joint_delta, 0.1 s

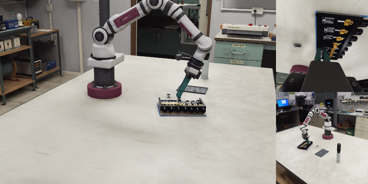R joints -1 52 83 -32 81 -38, 382 -28 56, -38 -15 -91, 36 -93 0, 6. Camera 661 -1350 532, -32 89 -33, 94 34 1

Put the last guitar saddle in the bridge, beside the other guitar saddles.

R499515500506482510494
